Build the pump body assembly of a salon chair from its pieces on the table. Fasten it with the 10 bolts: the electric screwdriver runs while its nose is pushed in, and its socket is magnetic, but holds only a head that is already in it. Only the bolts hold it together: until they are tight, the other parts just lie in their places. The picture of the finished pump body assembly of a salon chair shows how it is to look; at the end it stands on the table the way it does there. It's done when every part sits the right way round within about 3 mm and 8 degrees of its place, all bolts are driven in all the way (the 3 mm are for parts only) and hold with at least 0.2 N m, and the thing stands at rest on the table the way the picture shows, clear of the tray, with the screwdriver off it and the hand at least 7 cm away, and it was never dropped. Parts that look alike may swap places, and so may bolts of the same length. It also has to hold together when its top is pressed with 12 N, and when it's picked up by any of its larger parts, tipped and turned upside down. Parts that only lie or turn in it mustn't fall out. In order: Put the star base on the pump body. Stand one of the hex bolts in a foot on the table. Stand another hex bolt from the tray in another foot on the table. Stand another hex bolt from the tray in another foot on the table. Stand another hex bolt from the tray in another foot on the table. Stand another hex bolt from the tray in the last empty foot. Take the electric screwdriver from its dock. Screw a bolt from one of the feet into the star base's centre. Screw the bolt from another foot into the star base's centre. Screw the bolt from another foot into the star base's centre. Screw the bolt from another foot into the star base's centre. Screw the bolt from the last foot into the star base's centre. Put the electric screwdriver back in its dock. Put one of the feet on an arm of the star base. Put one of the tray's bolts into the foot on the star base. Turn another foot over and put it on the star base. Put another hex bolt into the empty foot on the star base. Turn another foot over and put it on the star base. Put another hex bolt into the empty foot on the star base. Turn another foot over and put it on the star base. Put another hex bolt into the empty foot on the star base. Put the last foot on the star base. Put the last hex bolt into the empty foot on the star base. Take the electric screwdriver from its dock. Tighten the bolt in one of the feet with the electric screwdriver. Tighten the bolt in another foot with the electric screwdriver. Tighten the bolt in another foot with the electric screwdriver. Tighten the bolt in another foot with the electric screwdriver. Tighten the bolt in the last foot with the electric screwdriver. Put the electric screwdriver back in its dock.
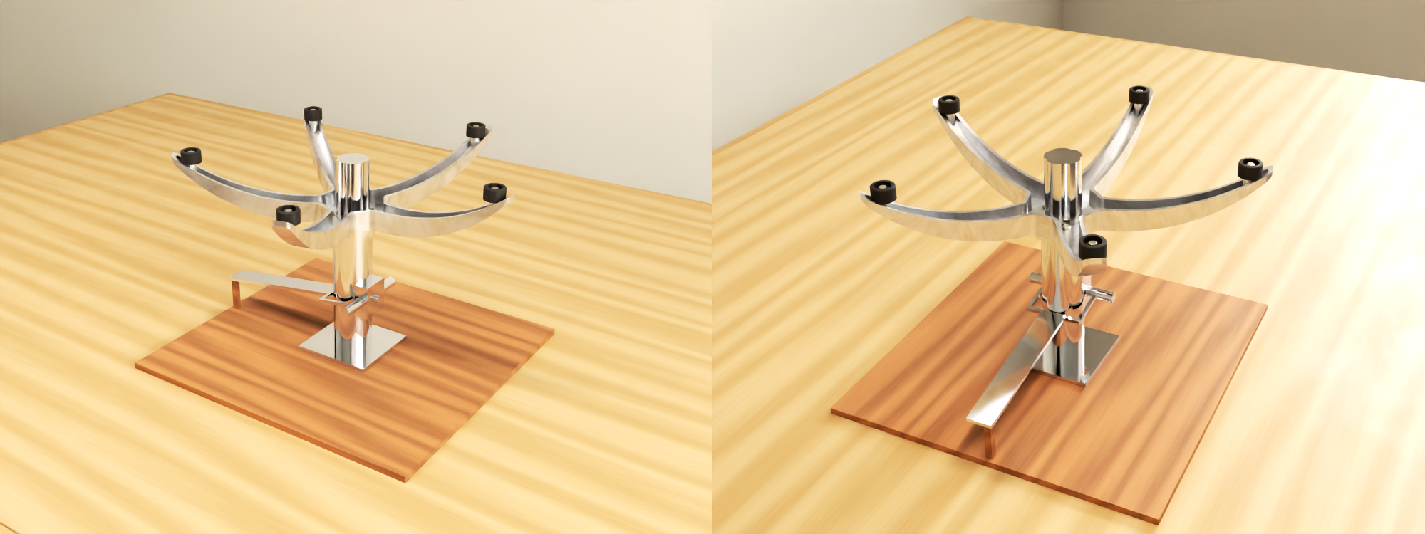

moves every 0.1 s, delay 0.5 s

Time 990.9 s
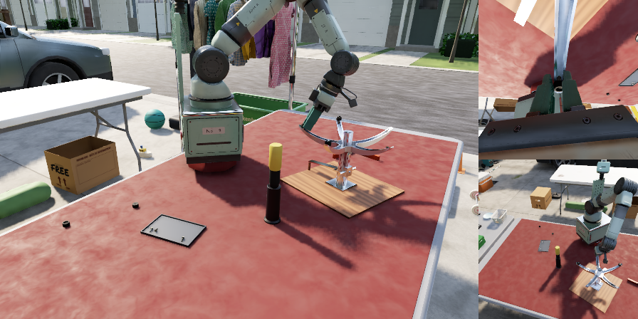C523 R557586527458591505488500401017e540474563

R500500500
hold
hold
hold
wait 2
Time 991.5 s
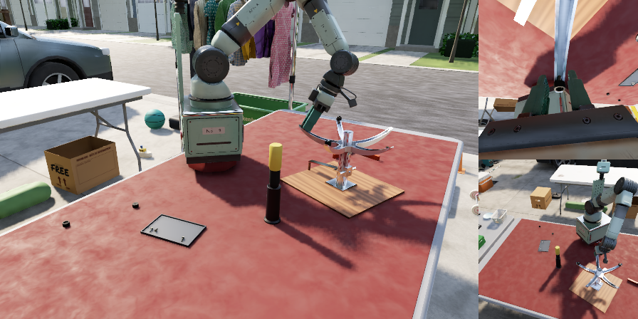C523 R556586527458591505488500401028e540474563

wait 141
R500496500
R500492499
R500485499
R500480499500500500508
R498473498501499500500
R494468495501498499500
R488469489503495499500
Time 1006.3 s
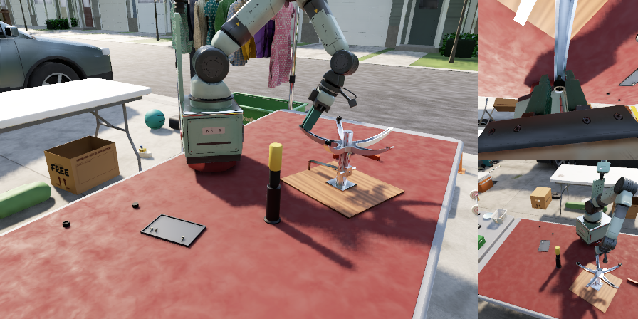C523 R556586527458591505488500401025e540474563

R482474483505492498500
R474484477507489497500
R468493472508486496500
R465501469508485496500
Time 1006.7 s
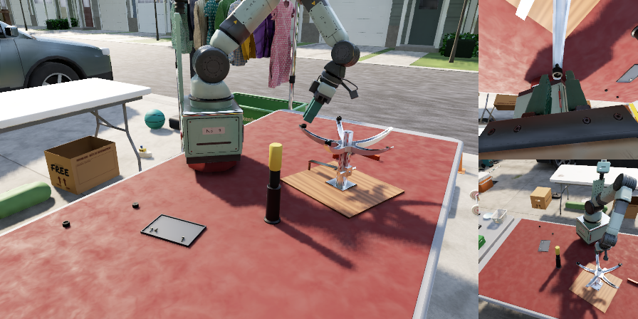C523 R556577526458591505489501401028e535469563

R463505467508484495500
R464508467508484495500
R465510467508484494500
R466511468507484494500
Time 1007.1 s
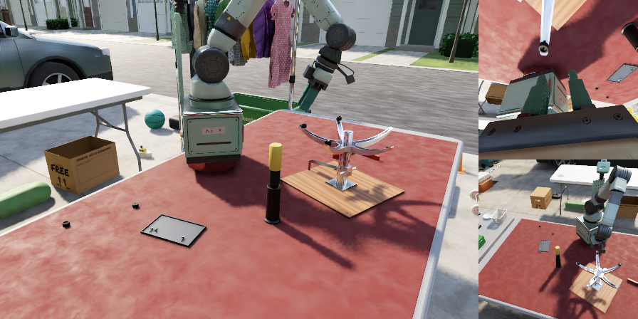C523 R549567520461592507500507400033e525462558

R465510468507483494500
R464510466506483493500
R465510465505484493500
R464511466505484493500
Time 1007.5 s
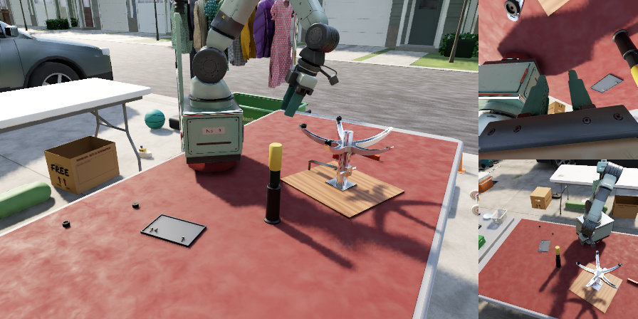C523 R534568506465593510523519404033e519458549

R463512468505483493500
R463513468503483492500
R463514467502483492500
R464514467502483492500
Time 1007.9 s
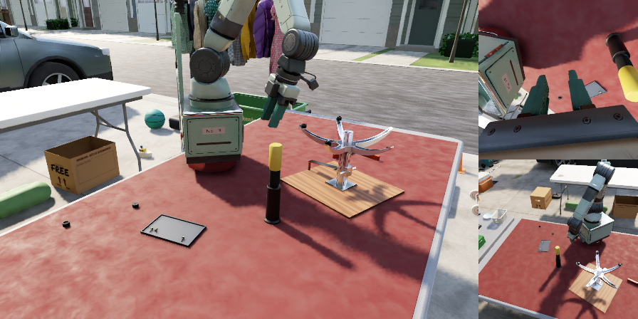C523 R520573492471595512546525415033e516458538

R464515466501483492500
R463515465500483492500
R465515466499483493500
R464516464498483493500
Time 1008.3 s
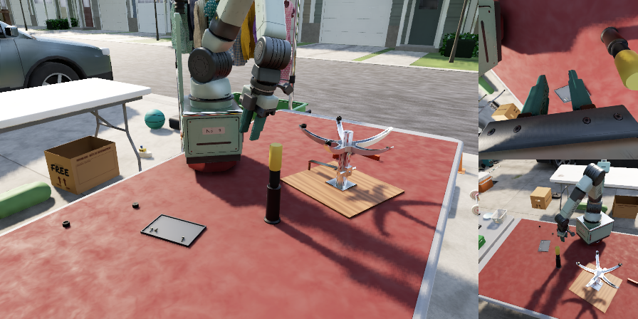C523 R505578478478597513567524430033e511460524

R466518465497484493500
R465521466497484494500
R466524469496485495500
R470529472496487495500
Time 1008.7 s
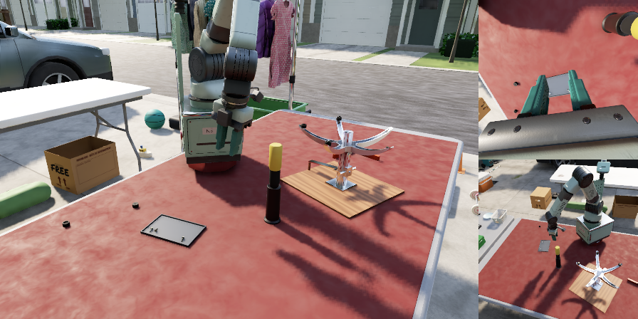C523 R490584464487599511584517449033e503463510

R476534477496489496500
R484540484497492498500
R491543491498496499500
R497542496499498499500
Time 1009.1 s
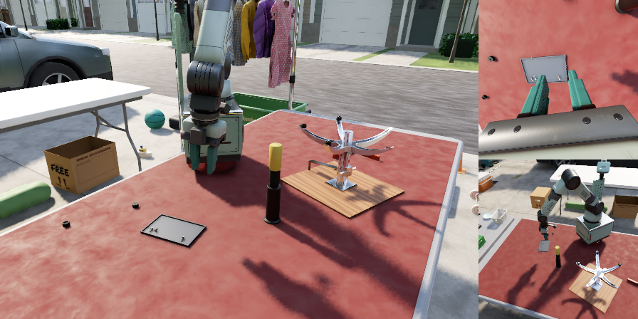C523 R476592450494600506595507470033e491470496

R500541499
R501534499499500500500
R501525499
R500516499
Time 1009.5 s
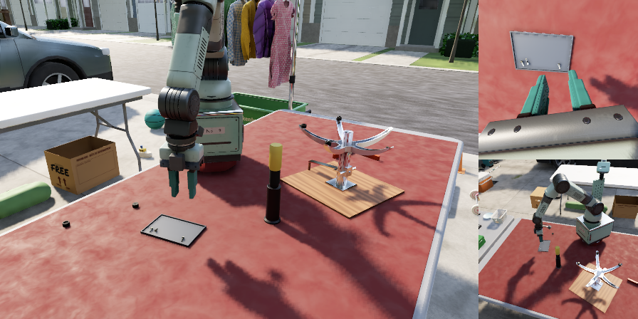C523 R465605440499600501599501485033e479480484

R500510500
hold
hold
R500500500
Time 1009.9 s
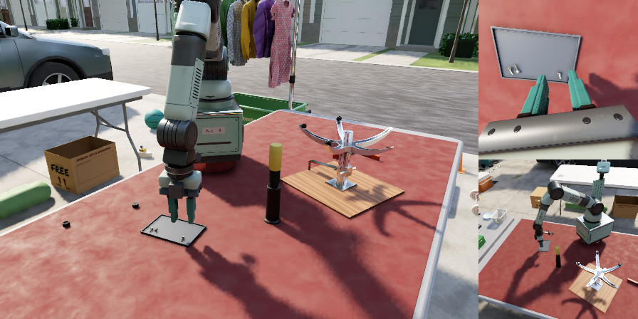C523 R465622439500600500599500487033e476492476

hold
hold
hold
hold
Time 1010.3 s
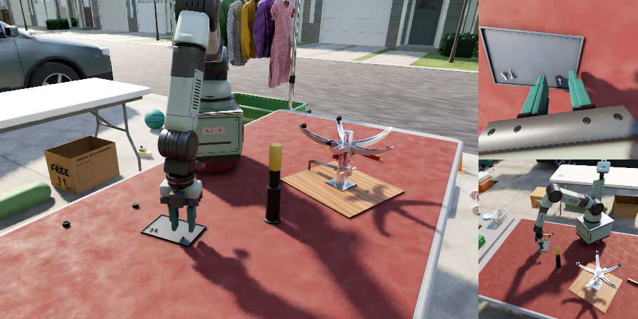C523 R465627439500600500599500487033e475495474

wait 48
R500500500500500500496
R500501501
R500503501
R500504501500500500506
R500505500500500500506
R500506500500500500506
R500506500500500500506
R499506501500499500506
R499505500500499500506
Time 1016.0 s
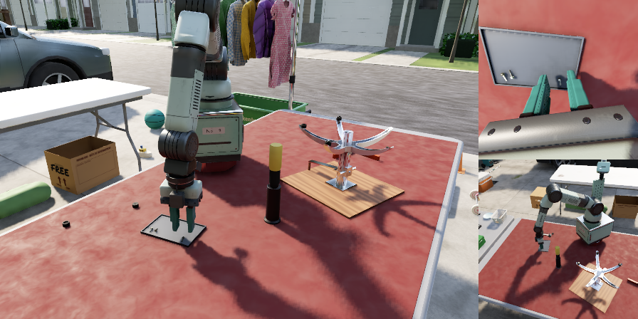C523 R465627439500600500599500487029e475496474

R500505500500500500506
R500504500500500500506
R500504500500500500506
R500504500
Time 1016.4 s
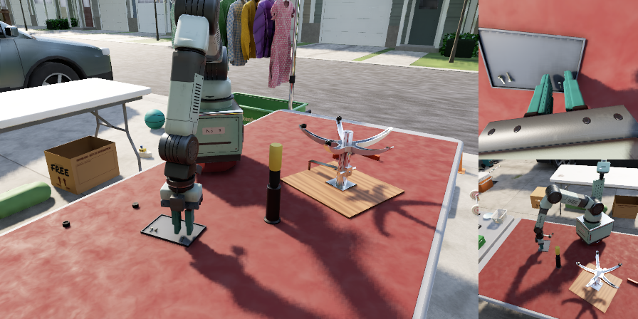C523 R465630439500600500599500487021e475497473

R501504500
R500503500
R500502500
R500500500
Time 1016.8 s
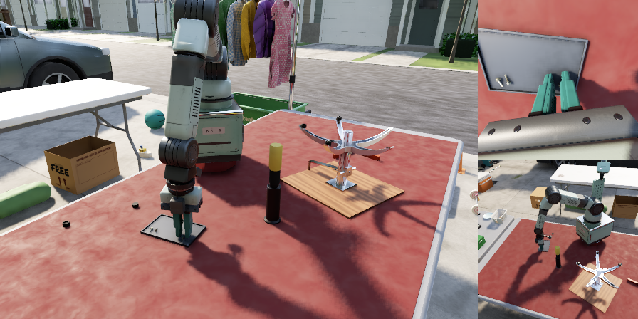C523 R465632439500600500599500487013e475499472

hold
hold
hold
hold
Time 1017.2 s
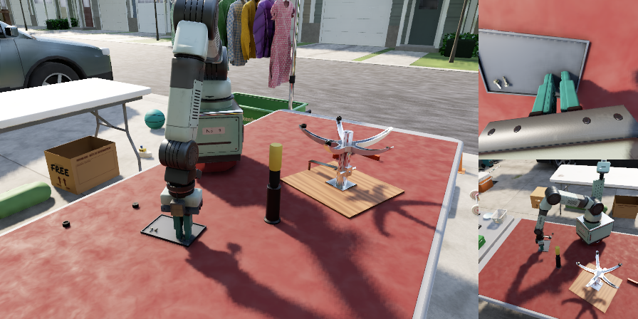C523 R465633439500600500599500487013e474500472

hold
hold
R500500500500500500487
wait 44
R500498500
R501494500
R503488503501500499500
R508484508503501498500
R515482516506502497500
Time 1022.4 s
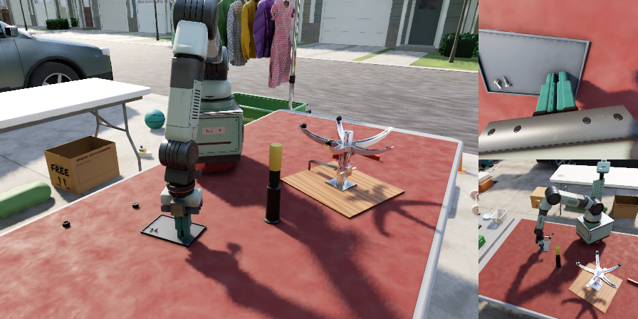C523 R465633439500600500599500487006e474500472

R522481524509502495500
R528478531512503493500
R533477537514503492500
R536477540515503492500
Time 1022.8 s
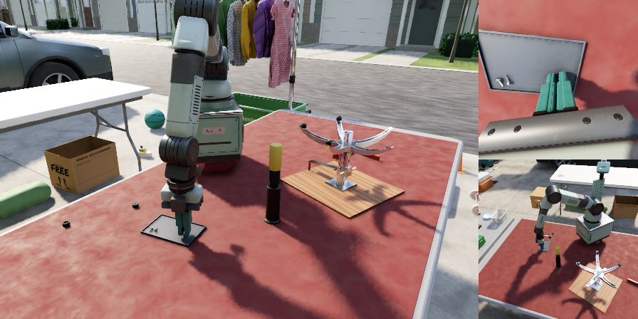C523 R466630440501600501599499487006e475498473

R537477540516503492500
R539475540517503492500
R538475539517502493500
R538475538517502493500
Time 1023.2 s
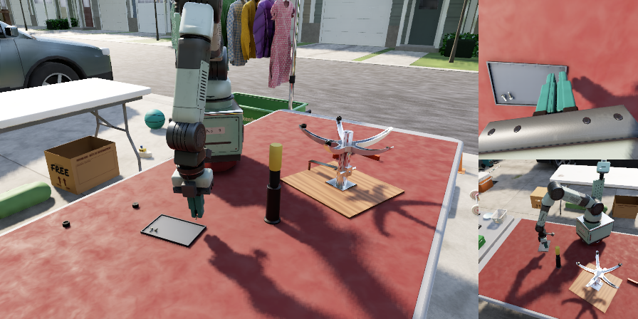C523 R475621451508599514598494483006e477491477

R537475538517502493500
R536475538517502494500
R537474540517501494500
R536474540518501495500
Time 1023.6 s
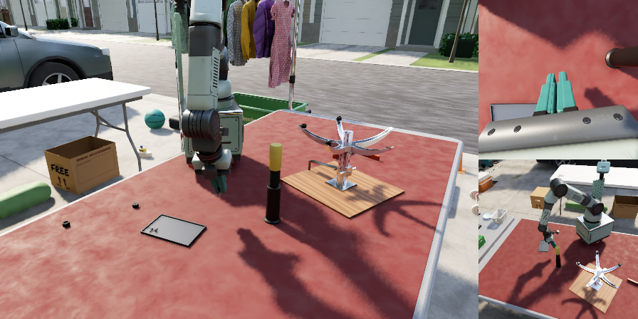C523 R490611467519592535597488477006e481484481

R535473540518501495500
R534473539518501496500
R535473539518500496500
R535473539518500496500e509501501
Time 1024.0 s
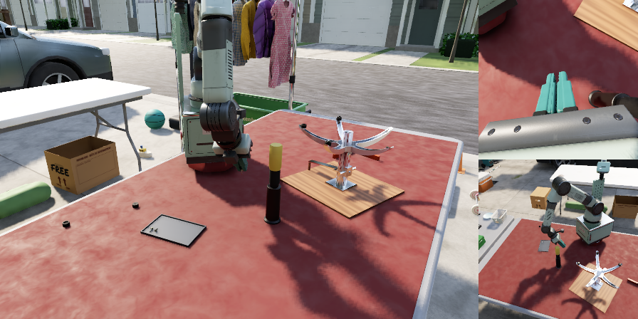C523 R505601483527579554595487472006e485480485

R535473539518500496500
R535472538518499497500
R534474537518499498500
R532476535518499498500
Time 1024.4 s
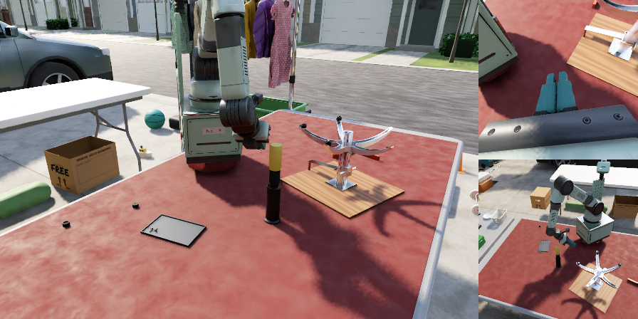C523 R519590500532561572594489467006e489478487

R530479531516499498500
R524487525513499498500
R518496519510499499500
R511504512506499499500
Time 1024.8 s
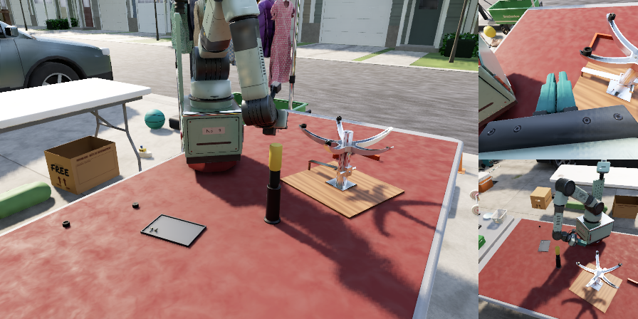C523 R534578516533540585594494466006e494479488

R506510505
R502512501501500500500
R500509500
R500505499
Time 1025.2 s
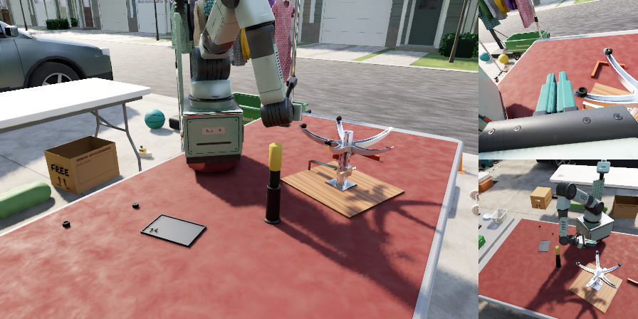C523 R545571529532520592594499467006e501482487

hold
R500501500
hold
hold
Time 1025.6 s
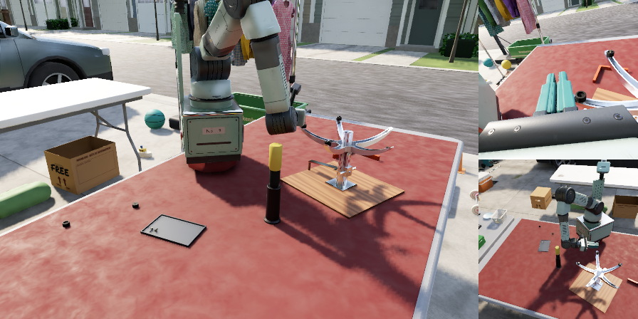C523 R547575531532516593595500468006e504487484

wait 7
R501500500
R503500499
R504500499e498501498
R505500498
R505500498
R506499499
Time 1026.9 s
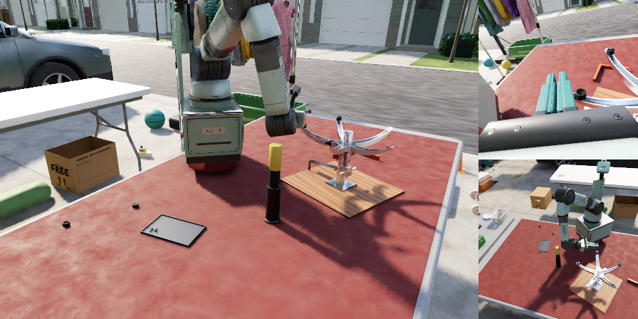C523 R547576531532516593595500468006e505489484

R506500498
R506500498
R505500498
R505500499
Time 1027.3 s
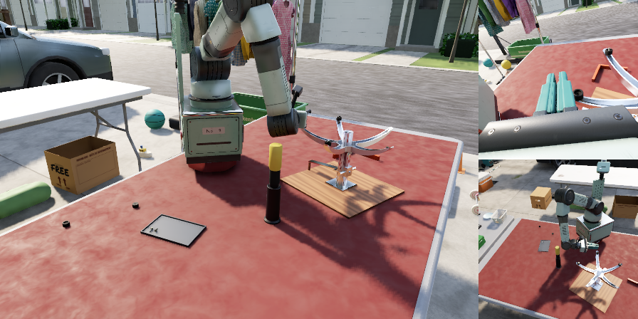C523 R549576530532516593595500468006e504489483

R506500498
R506500498
R505500498
R504501499
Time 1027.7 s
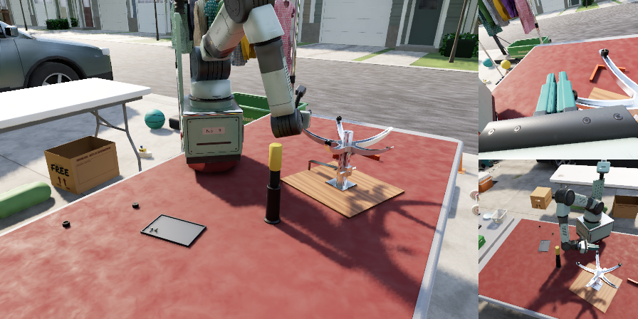C523 R551576530532516593595500468006e505490483

R503502499
R502503499
R501504499
R500504500
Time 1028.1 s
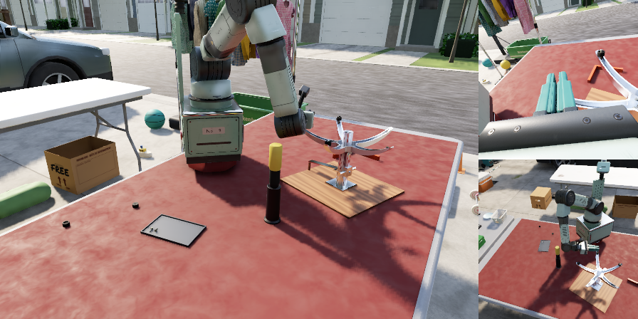C523 R553576529532516593595500468006e507490483

R500503500
R500503500
R500503500
R499503500
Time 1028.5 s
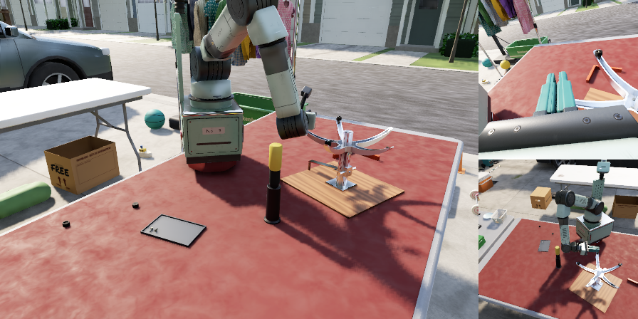C523 R555576529532516593595500468006e507491483

R499503500
R500500500
hold
hold
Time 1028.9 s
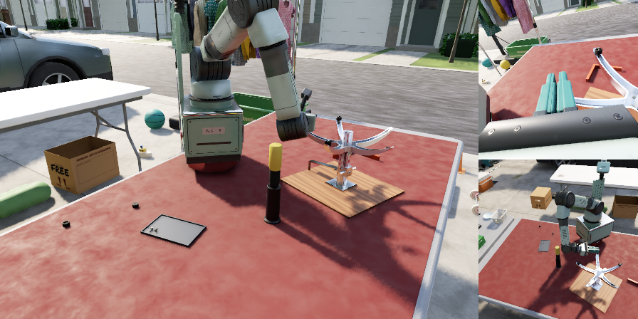C523 R555578529532516593595500468006e508492483

hold
hold
hold
hold
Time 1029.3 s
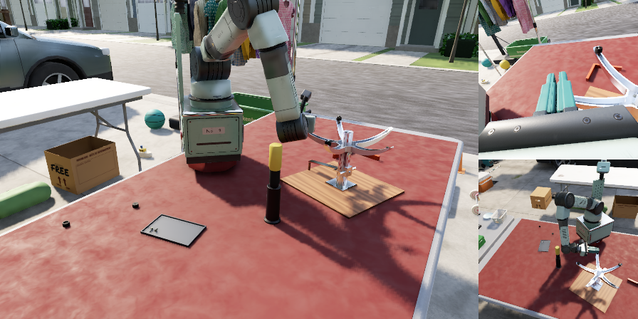C523 R555579528532516593595500468006e508493482

hold
hold
hold
hold
hold
R499499501500500499500
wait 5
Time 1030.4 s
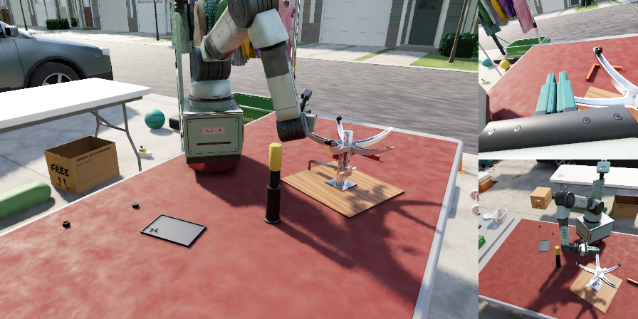C523 R555578529532516593595500468006e508493482

hold
hold
hold
hold
hold
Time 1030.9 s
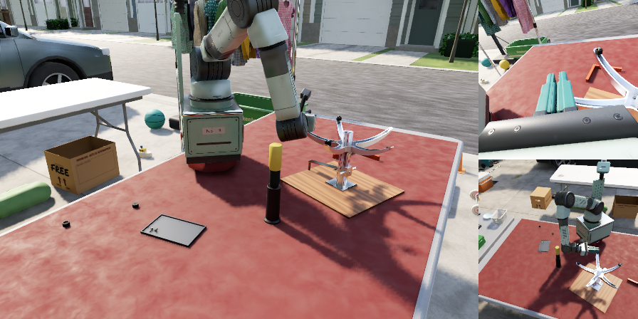C523 R555578529532516593595499468006e508492482

R501500500
hold
hold
hold
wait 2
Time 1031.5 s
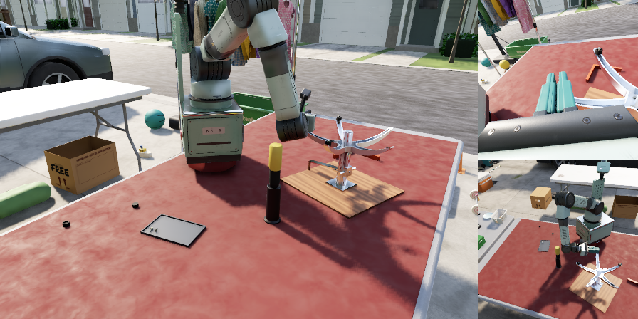C523 R555578529532516593595499468006e508492482

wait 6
R500500499
hold
R500500499
hold
hold
hold
hold
hold
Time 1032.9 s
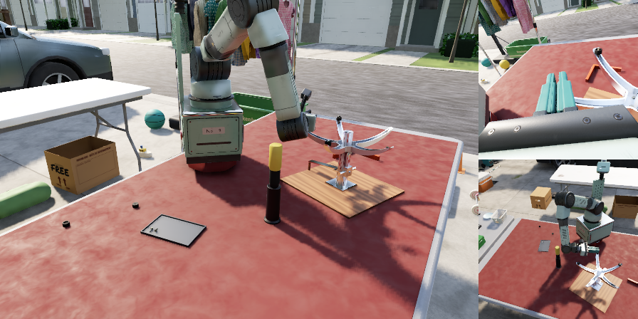C523 R555578528532516593595499468006e508492482

hold
hold
hold
hold
R501501500
R500503500
R500503500
R500500500
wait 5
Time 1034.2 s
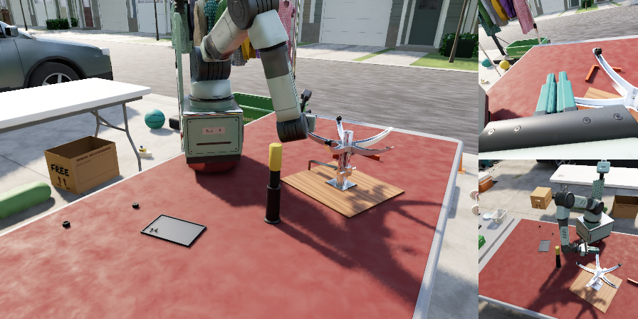C523 R555578528532515594595499468006e508493482

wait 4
R501501500
hold
R501501499
R500501499
R499501499
hold
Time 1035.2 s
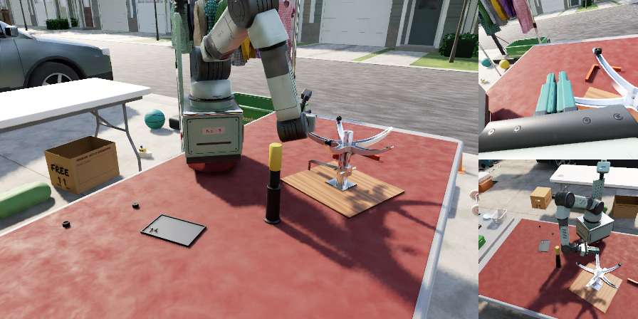C523 R555578528532516593595499468006e508493482

R499501500
hold
R499501501
R500500501
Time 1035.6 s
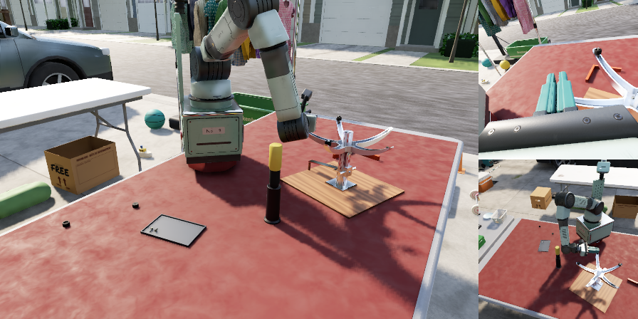C523 R555578528532516594595499468006e508493482

R500500500
hold
hold
hold
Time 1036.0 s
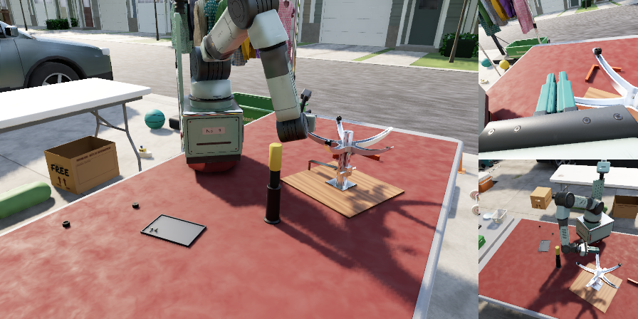C523 R555578528532516593595499468006e508493482

hold
hold
Re516497510
hold
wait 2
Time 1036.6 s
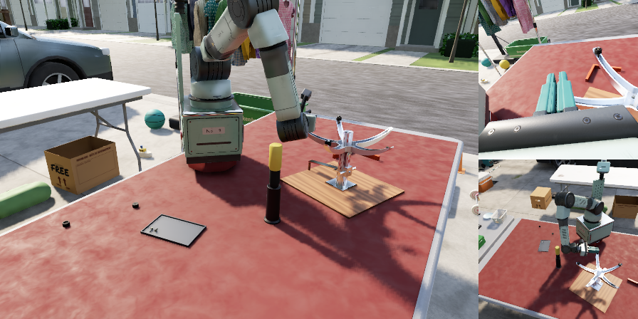C523 R555578528532516593595499468006e508493482

hold
hold
hold
hold
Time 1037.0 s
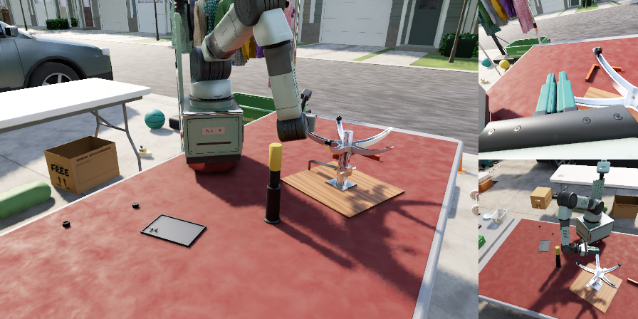C523 R555578528532516593595499468006e512492485

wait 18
R500497500
R499494501
R495489502
R491486503
R488486504500500501500
R486488506
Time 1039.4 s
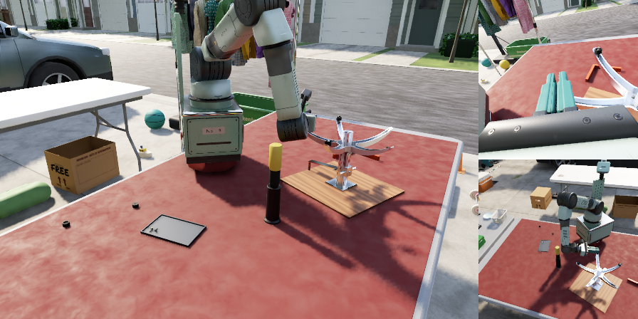C523 R555578528532516593595499468006e512492485

R489495504
R492502502
R496508501
R499511500
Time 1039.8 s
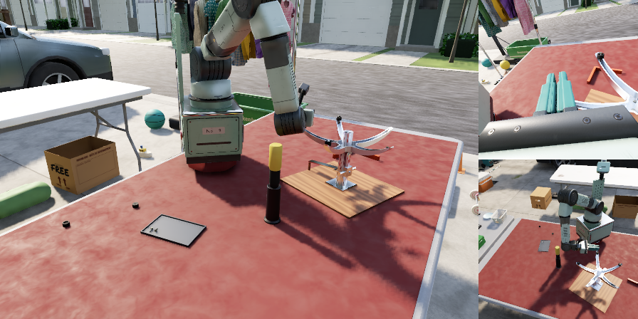C523 R552573529532516593595499468006e510488487

R500510500
R500507500
hold
R500501500
